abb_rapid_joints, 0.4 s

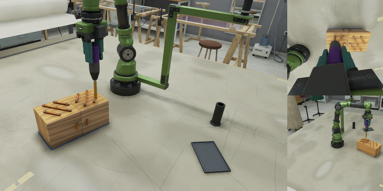R joints 43 6 64 92 -37 102 -95, 342 101 1067, 1 2 -100, 100 -9 1, 37. Camera 879 607 1348, -75 -42 -51, -52 85 6
MoveAbsJ [43.2,6.3,64.2,91.9,-36.9,102.3,-95.3], vmax, fine, tool0;
g_MoveTo 36.8;

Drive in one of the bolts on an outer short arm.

MoveAbsJ [45.5,4.5,63.2,93.9,-34.5,100.6,-97.9], vmax, fine, tool0;
g_MoveTo 26.8;
